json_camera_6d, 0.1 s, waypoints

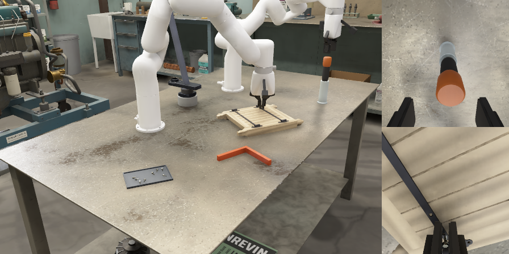R 319 -110 1579, 5 87 49, -100 1 9, 6. L 648 -371 1636, 3 92 39, -64 32 -70, 62. Camera 596, -3 -92 -39
{"right": {"position": [0.319, -0.110, 1.579], "rotation": [-0.075, 0.490, -0.869, -0.996, 0.007, 0.090], "gripper": 0.006}, "left": {"position": [0.648, -0.371, 1.636], "rotation": [0.769, 0.227, -0.598, -0.639, 0.320, -0.700], "gripper": 0.062}}

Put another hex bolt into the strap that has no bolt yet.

{"right": {"position": [0.320, -0.108, 1.580], "rotation": [-0.075, 0.486, -0.871, -0.996, 0.008, 0.091], "gripper": 0.005}, "left": {"position": [0.648, -0.372, 1.635], "rotation": [0.766, 0.225, -0.602, -0.641, 0.323, -0.696], "gripper": 0.062}}
